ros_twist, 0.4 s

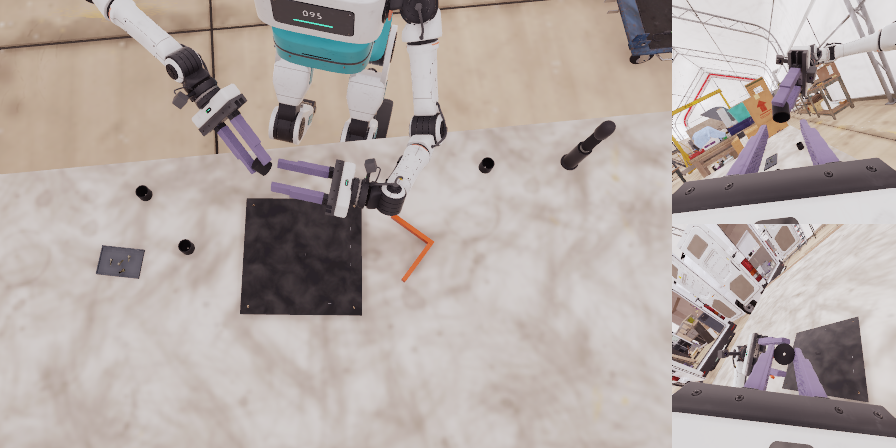R 538 -26 274, 56 74 -38, 31 -61 -72, 35. L 545 21 241, 4 -100 8, -93 -7 -35, 59. Base. Camera 927 249 1375, -26 -7 -96, -23 97 -1

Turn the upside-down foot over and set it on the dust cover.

right_twist: {linear: {x: -0.001, y: 0.005, z: 0.001}, angular: {x: 0.02, y: -0.02, z: 0.01}}
right_gripper: {position: 0.025}
left_twist: {linear: {x: 0.000, y: -0.002, z: 0.001}, angular: {x: 0.00, y: 0.00, z: 0.00}}
left_gripper: {position: 0.059}
cmd_vel: {linear: {x: 0.000, y: 0.000}, angular: {z: 0.000}}
